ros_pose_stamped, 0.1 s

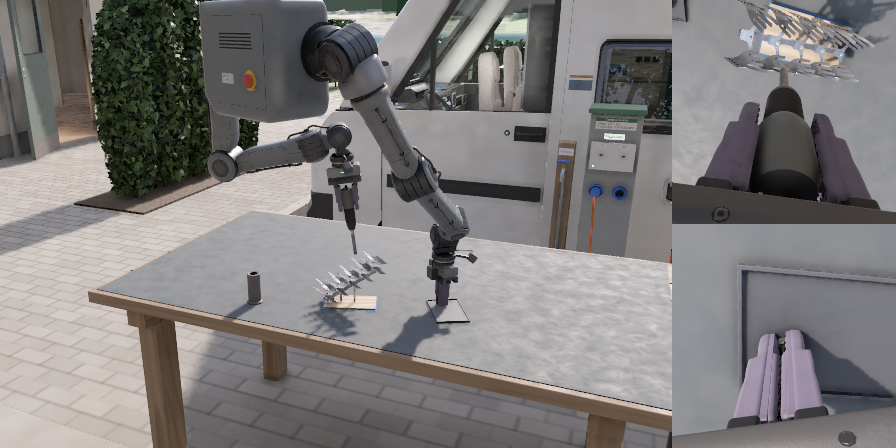R 440 -221 16, 0 -1 -100, -39 -92 1, 6. L 268 -1 301, 9 -9 -99, -72 68 -13, 37. Base. Camera -932 -1284 820, 63 71 -31, 74 -67 -1
right_pose: {position: {x: 0.4402, y: -0.2213, z: 0.0162}, orientation: {x: 0.980, y: -0.201, z: 0.000, w: 0.003}}
right_gripper: {position: 0.0062}
left_pose: {position: {x: 0.2677, y: -0.0015, z: 0.3009}, orientation: {x: -0.393, y: 0.917, z: -0.059, w: 0.026}}
left_gripper: {position: 0.0371}
base: {forward: 0.0000, left: 0.0000, turn_left: 0.000}

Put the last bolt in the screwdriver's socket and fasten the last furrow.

right_pose: {position: {x: 0.4402, y: -0.2213, z: 0.0152}, orientation: {x: 0.980, y: -0.201, z: 0.000, w: 0.003}}
right_gripper: {position: 0.0212}
left_pose: {position: {x: 0.2778, y: 0.0377, z: 0.2938}, orientation: {x: -0.432, y: 0.897, z: -0.085, w: 0.040}}
left_gripper: {position: 0.0000}
base: {forward: 0.0000, left: -0.0001, turn_left: 0.000}
